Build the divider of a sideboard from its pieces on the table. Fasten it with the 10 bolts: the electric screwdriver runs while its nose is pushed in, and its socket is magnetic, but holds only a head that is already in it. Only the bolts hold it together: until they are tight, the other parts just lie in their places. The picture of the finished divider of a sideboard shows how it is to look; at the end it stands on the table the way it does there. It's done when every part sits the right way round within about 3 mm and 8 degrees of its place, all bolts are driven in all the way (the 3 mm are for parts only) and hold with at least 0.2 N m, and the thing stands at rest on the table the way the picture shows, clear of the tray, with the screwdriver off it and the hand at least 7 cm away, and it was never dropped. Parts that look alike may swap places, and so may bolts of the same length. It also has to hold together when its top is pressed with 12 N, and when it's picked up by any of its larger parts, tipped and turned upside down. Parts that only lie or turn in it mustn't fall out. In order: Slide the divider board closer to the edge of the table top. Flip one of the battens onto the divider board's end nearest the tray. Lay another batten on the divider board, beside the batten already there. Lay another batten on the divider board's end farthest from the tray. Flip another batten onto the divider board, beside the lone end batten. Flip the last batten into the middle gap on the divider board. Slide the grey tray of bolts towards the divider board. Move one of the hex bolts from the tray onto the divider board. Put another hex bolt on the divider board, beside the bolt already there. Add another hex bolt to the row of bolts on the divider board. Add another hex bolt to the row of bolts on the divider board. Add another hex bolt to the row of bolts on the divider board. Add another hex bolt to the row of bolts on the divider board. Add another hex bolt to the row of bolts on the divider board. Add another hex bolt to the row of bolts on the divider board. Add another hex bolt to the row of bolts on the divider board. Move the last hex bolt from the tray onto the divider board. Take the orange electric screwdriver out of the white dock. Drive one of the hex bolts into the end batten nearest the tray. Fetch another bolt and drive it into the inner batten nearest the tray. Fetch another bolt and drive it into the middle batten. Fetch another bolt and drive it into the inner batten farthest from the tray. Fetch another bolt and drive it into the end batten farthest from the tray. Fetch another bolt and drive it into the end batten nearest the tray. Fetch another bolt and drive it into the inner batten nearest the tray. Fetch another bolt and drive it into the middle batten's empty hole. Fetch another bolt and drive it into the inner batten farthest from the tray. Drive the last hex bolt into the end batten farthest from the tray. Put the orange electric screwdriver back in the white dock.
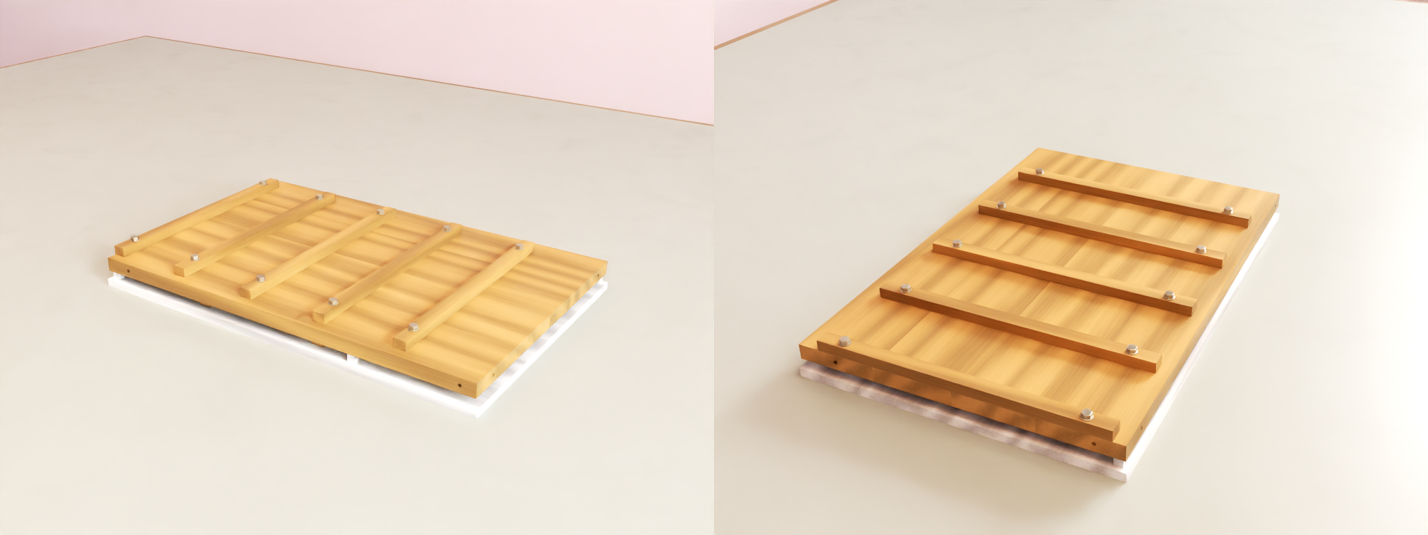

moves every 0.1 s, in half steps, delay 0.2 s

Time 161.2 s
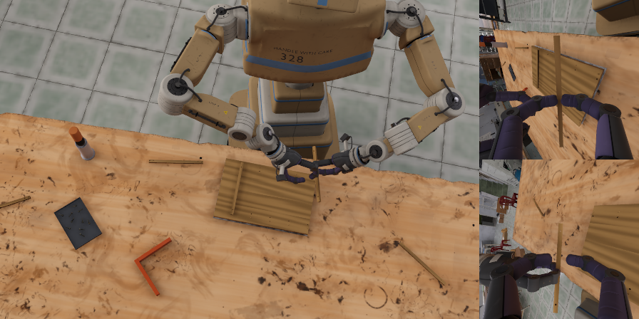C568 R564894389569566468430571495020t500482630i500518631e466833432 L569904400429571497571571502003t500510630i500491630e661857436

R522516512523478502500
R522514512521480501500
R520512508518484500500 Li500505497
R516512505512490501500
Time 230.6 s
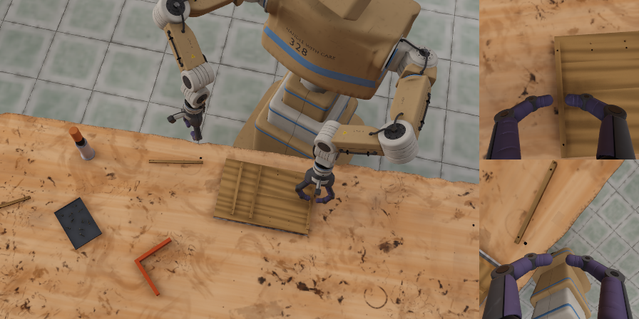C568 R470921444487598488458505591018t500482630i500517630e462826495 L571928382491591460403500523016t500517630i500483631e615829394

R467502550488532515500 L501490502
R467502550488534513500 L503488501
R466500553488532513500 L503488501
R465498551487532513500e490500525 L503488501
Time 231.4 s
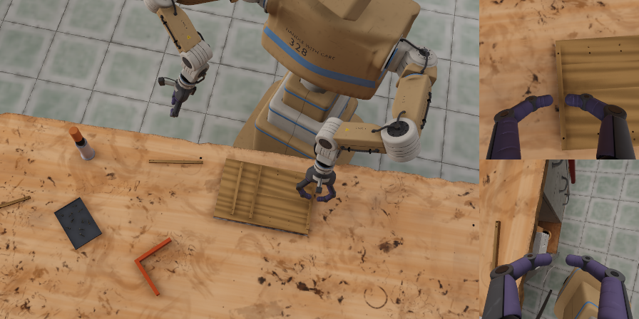C568 R453922466461590483505521598019t500481630i500517630e454828511 L571924382491591460403500523016t500517630i500483631e616827395

R467500550488534515500e497506504 L501484502
R470502547488532513500e502496495 L503486501
R473500540490528512500 L503488501
R479500533492522511500 L502490499
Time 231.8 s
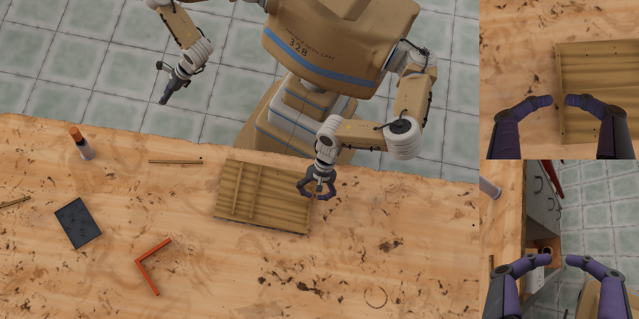C568 R445922477448584486525531592019t500481630i500517630e453829514 L571921383490591460403500523016t500517630i500483631e617824395

R487500522496514506500
R492498511499506503500 L503496501
hold
hold
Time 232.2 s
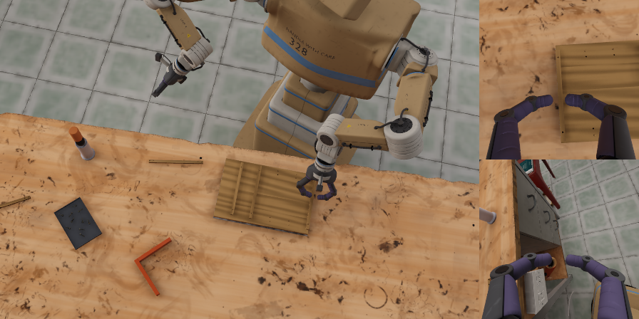C568 R440922483442581490536537586019t500481630i500517630e453830514 L571920382491591460403500523016t500517630i500483631e617823395

hold
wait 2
B500500508
B500500522
B500499538
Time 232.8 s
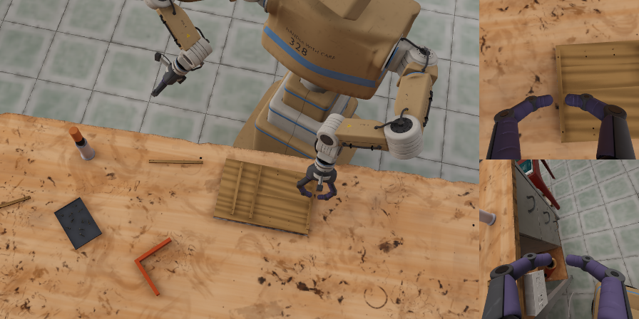C568 R440922483442581490536537586019t500481630i500517630e452830514 L571920382491591460403500523016t500517630i500483631e617823395

B500499552
B500499560
B500499567
B500499567
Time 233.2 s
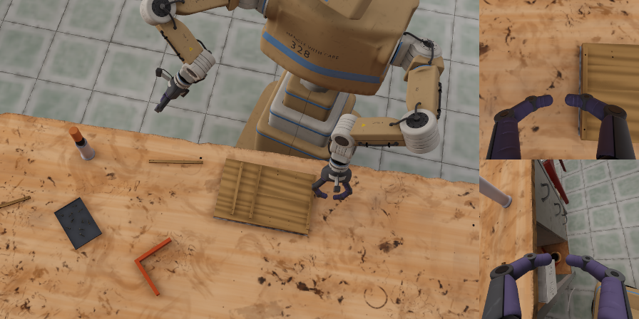C568 R444922465443581482525537590019t500481630i500517630e452830500 L586920382496591459401500511016t500517630i500483631e628823399

B500500563
B500500555
B500499541
B500499526
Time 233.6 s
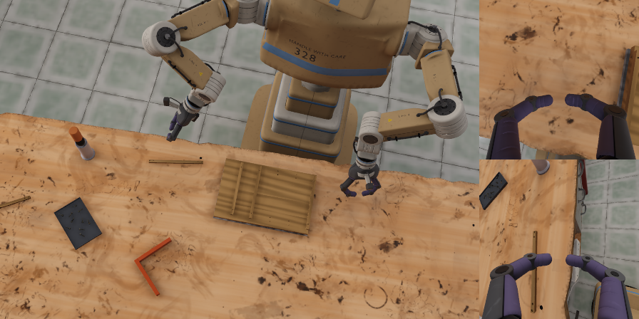C568 R454922438448581472507537593019t500481630i500517630e455830474 L610920384504591459400500491016t500517630i500483631e648823410

L499496503
hold
hold
hold
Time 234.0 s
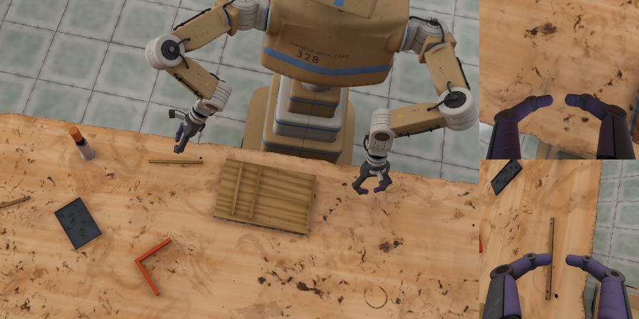C568 R458922430450581469501537593019t500481630i500517630e458830463 L617920387506591459401500485016t500517630i500483631e655823416

hold
hold
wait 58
R502498499502500499500
R503498496504500500500
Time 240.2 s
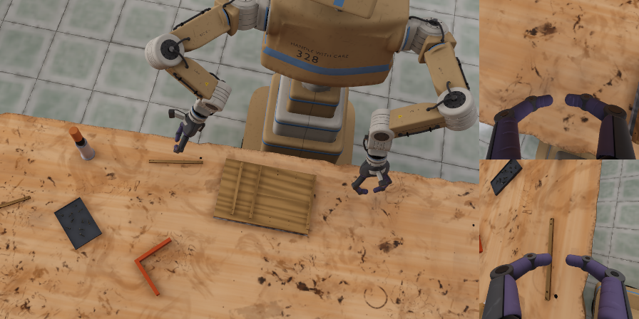C568 R458922430450581469501537593019t500481630i500517630e458830464 L617920386506591459401500485016t500517630i500483631e655823416

R502502490510500502500t500501500
R501508484519500502500
R500510478525500501500
R501510470529500499500
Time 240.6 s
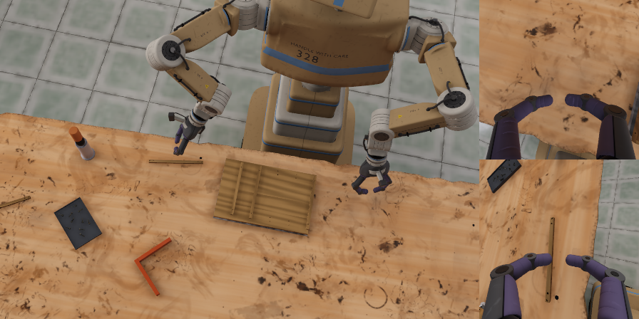C568 R458923429449582473501531595019t500482630i500517630e459830463 L617920386506591459401500485016t500517630i500483631e655823416

R501512470529500499500
R502514472529500499500
R502514477522498500500
R502518486513498500500
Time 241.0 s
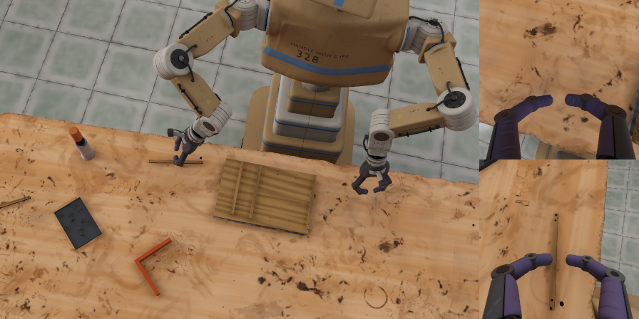C568 R457927423450586492501510599018t500482630i500517630e464831456 L617920386506591459401500485016t500517630i500483631e655823416

R501520493507500501500
R501516497
R503512501500500500500
R504508503
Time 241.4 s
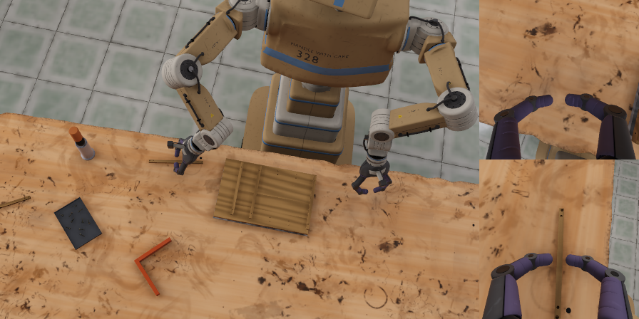C568 R457932420450587500501500600018t500482630i500517630e470835451 L617920386506591459401500485016t500517630i500483631e655823416

R502504504
hold
hold
hold
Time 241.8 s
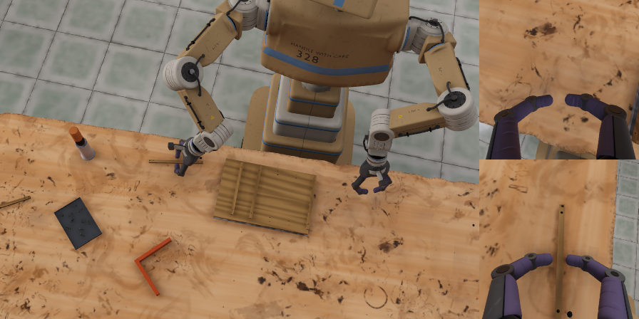C568 R458934420450587500501500600018t500482630i500517630e471837450 L617920386506591459401500485016t500517630i500483631e655823416

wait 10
R502498504
hold
R502498504
R502498504
hold
R503498501
R503498501
R501498502
R502498504
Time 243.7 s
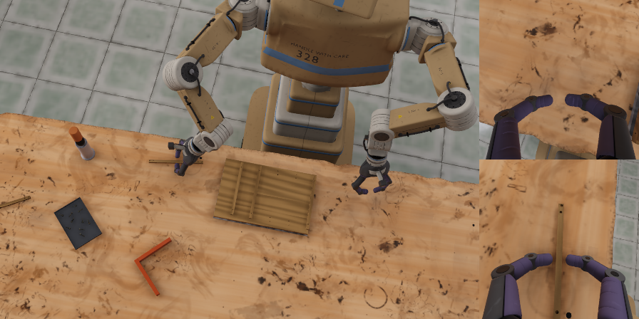C568 R458934420450587500501500600018t500482630i500517630e471837450 L617920386506591459401500485016t500517630i500483631e655823416

hold
hold
hold
Re491520505
hold
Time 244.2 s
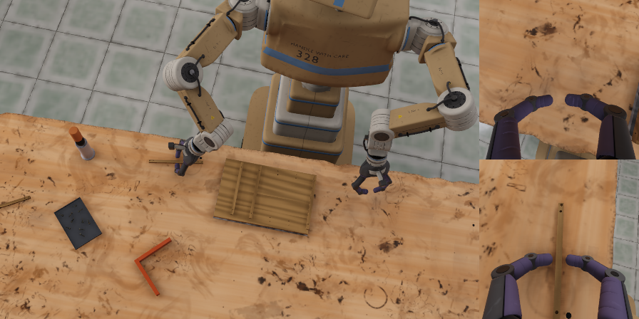C568 R458935420450587500501500600018t500482630i500517630e471837450 L617920386506591459401500485016t500517630i500483631e655823416

R499498503
hold
hold
R503500501
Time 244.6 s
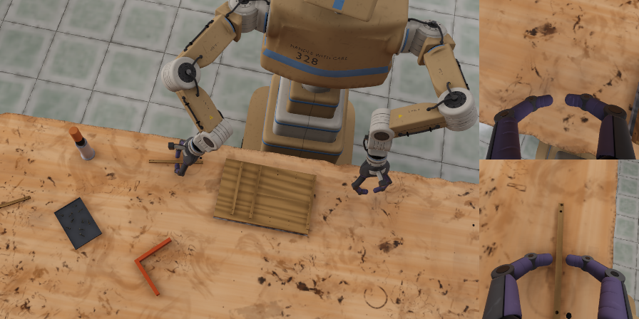C568 R458935420450587500501500600018t500482630i500517630e469839451 L617920386506591459401500485016t500517630i500483631e656823416

hold
hold
R502498504
hold
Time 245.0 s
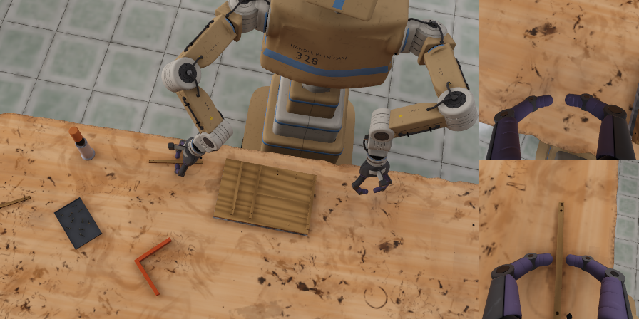C568 R458935420450587500501500600018t500482630i500517630e469840451 L617920386506591459401500485016t500517630i500483631e656824416

R501498502
hold
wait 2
Re491522505
hold
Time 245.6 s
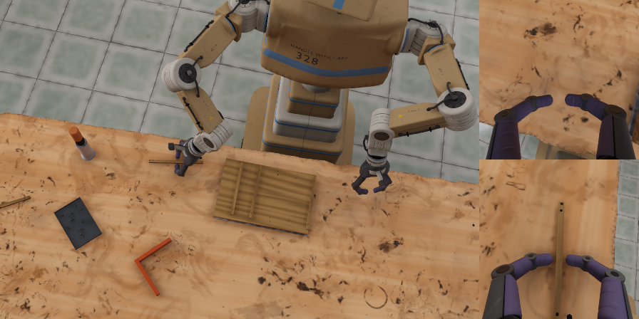C568 R458935420450587500501500600018t500482630i500517630e469840451 L617920386506591459401500485016t500517630i500483631e656824416

hold
R501496502i500500501
hold
hold
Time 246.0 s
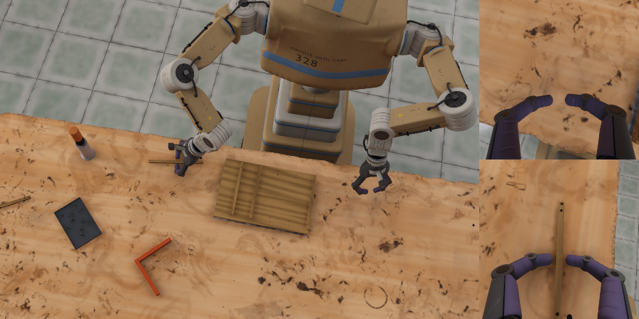C568 R458935420450587500501500600018t500482630i500517630e468842452 L617920386506591459401500485016t500517630i500483631e656824416

R504500503
hold
hold
R501500502
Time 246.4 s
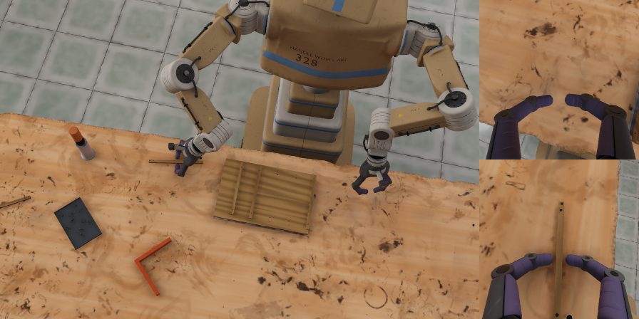C568 R458936420450587500501500600018t500482630i500517631e468843452 L617920386506591459401500485016t500517630i500483631e656824416

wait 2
Rt500500501
hold
Rt500502501i500498501
Rt500501500i500498499
R501498502t500503499i500494498
Rt500503498i500494497
hold
Rt500502499i500497499
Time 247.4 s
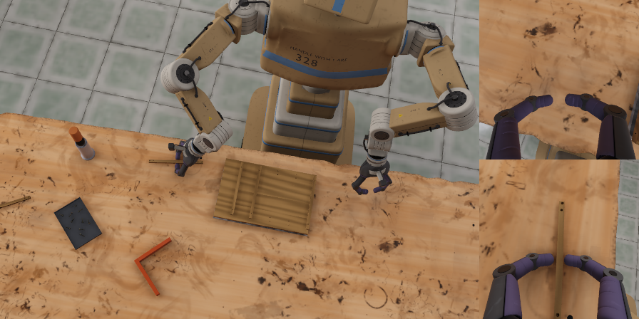C568 R458936420450587500501500600012t500485629i500514629e468843452 L617920386506591459401500485016t500517630i500483631e656824416

hold
Rt500502500i500498500
R502498504
Rt500502500i500498500
Rt500502500i500497500
Rt500503500
R501500502
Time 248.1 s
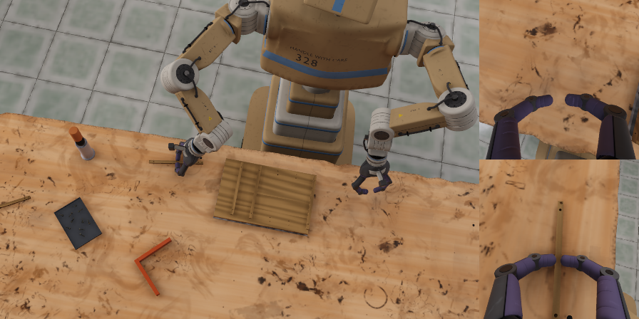C568 R458936420450587500501500600005t500488629i500509629e468843452 L617920386506591459401500485016t500517630i500483631e656824416

R501500502t500503499i500497499
R501498502
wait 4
Re496514502
hold
hold
hold
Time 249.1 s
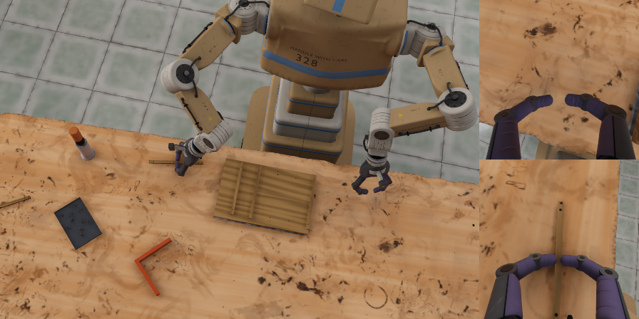C568 R458936420450587500501500600004t500488629i500509629e467844452 L617920386506591459401500485016t500517630i500483631e656825417

hold
hold
hold
Ri500496498
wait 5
R501496502 L499496503499500503500
R501492502e505490497 L496494504499502507500
R501480502e509476495 L491492505500502513500
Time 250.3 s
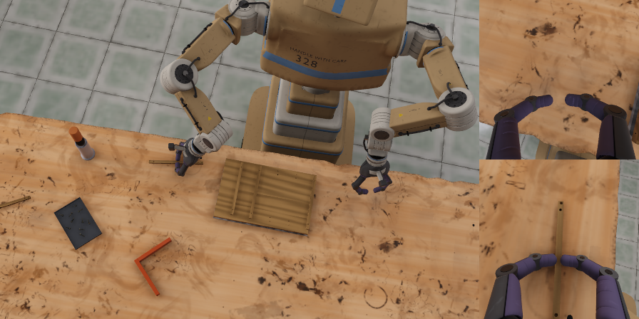C568 R458936420450587500501500600004t500488629i500509629e467844452 L617920386506591459401500485016t500517630i500483631e656825417

R503468501t500503499e510464497 L488492504500502518500t500501500
R512460501496498497500e506458504 L484492504502504521500
R521458501495494494500e499458512 L481490503501506524500
R533456494488490490500i500495498 L481486503500506527500
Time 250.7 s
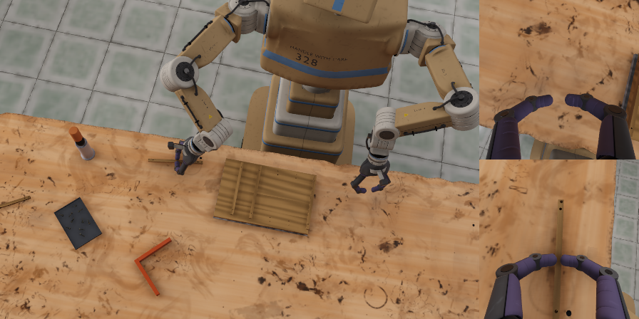C568 R458932420450587500500501600004t500489629i500509629e468839452 L614919387498591459401492486017t500517630i500483631e661825417

R546462490484486486500 L481488503500506527500
R558474491480484483500 L482490505500504527500
R566480489477480480500t500503499 L479488504500504527500i500499500
R568482488477480480500 L480488505500506527500
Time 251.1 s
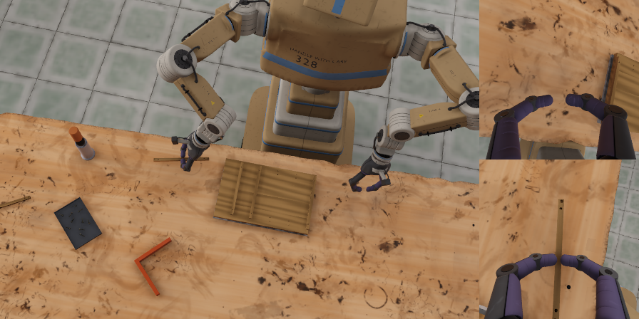C568 R465924418457590489493509599004t500489629i500509629e466831456 L610917387480589460404474490017t500518630i500483631e672828418

R570480487476480479500e481494521 L480490505500506527500
R571480489476480479500t500504498i500495497 L479490504500506527500
R567480491476480479500 L479488502500504527500
R565482492476478479500 L479490504500504527500
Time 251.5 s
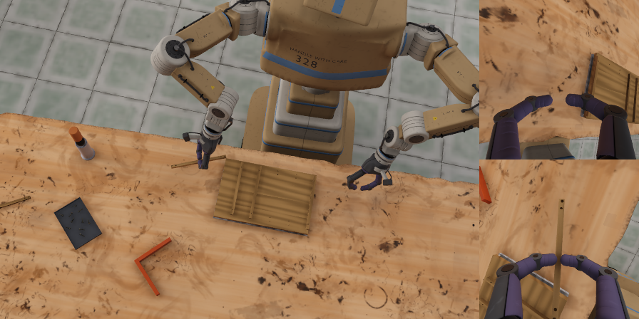C568 R480921414473591467482528594004t500489630i500509630e461829461 L604915388461584462411455493018t500518630i500483631e682833421

R568482488476478479500 L478488505501506529500t500501500
R569484490476478479500 L479488504501506529500
R567486491476478479500 L481490503500506527500
R567484491475478477500 L479490504500504527500
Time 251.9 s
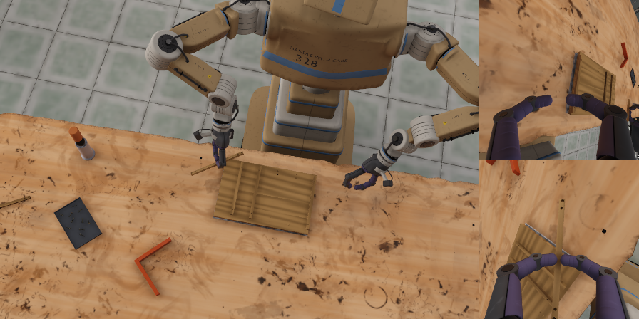C568 R495917411493586449474548584004t500489630i500509630e457831466 L599912388444575464421439496018t500518630i500482631e690840424

R570484492475478477500e476540528 L479490504500504527500
R570484492476478479500 L478490505500506527500e514532511
R569482490476480479500 L478490505500506527500
R569482490473480478500 L479488504498504528500
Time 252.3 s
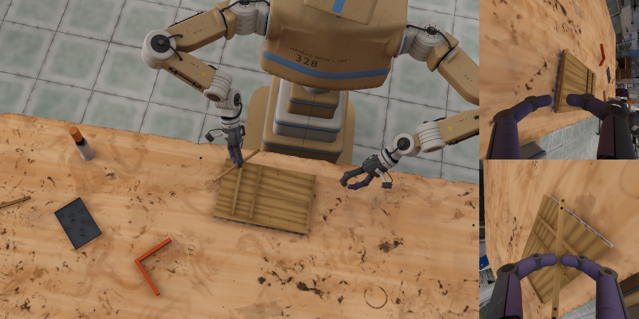C568 R511914408516574435470566569004t500489630i500509630e452839471 L594910389430563466434425498019t500519630i500482631e696848427

R567490491473478478500 L479494506500504527500
R565486487473478478500 L478490505501506529500
R564484485473478478500 L478490505501506529500
R570486487473478478500 L478490505500504527500
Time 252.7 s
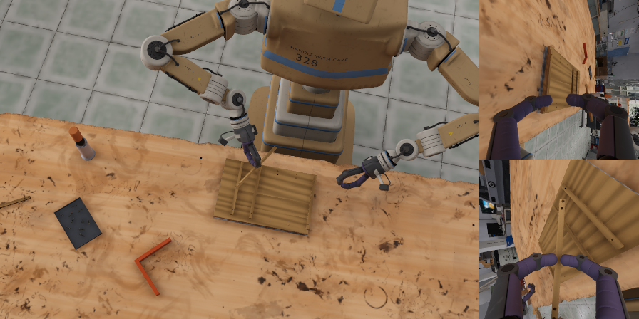C568 R527910406536558427473581551004t500489630i500509630e449850475 L588908389418548469450413500019t500519630i500482631e697854428

R574488487473478478500 L478490505500504527500
R573486485473478478500 L479490504498504528500
R571484486473478478500 L479490506498504528500
R568484488473480478500 L479490508500504527500
